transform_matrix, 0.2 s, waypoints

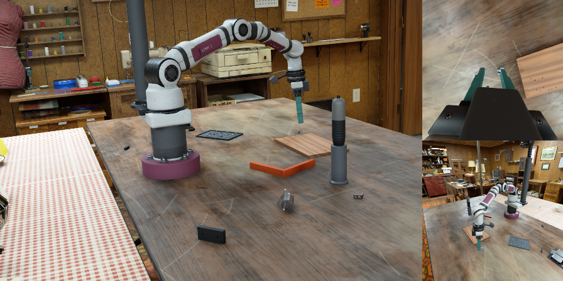R 532 203 52, 8 -1 -100, -43 -90 -2, 36. Camera -315 -1402 450, 29 92 -25, 95 -32 -7
matrix: 0.900 -0.430 0.078 0.532 -0.430 -0.903 -0.014 0.203 0.077 -0.021 -0.997 0.052; gripper: 0.036

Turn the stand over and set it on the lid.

matrix: 0.852 -0.522 0.028 0.522 -0.522 -0.853 -0.012 0.193 0.030 -0.005 -1.000 0.046
